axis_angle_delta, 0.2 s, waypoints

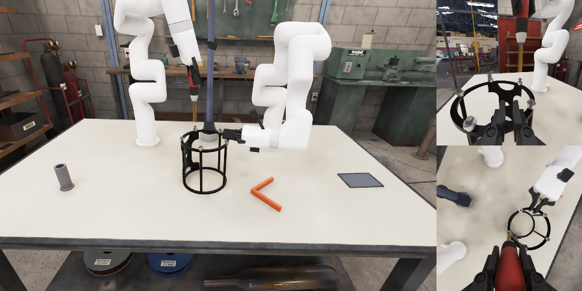R 319 -44 401, -9 23 -97, 92 38 1, 31. L 377 90 204, -17 -99 0, -99 17 0, 12. Camera 1145 40 559, -89 1 -46, 0 100 3

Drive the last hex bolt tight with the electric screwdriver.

right position: -0.1 0.0 -0.1; gripper: 0.0
left position: -0.2 0.0 -0.5; rotation: 0.88 0.47 0.00 0.5; gripper: 1.2
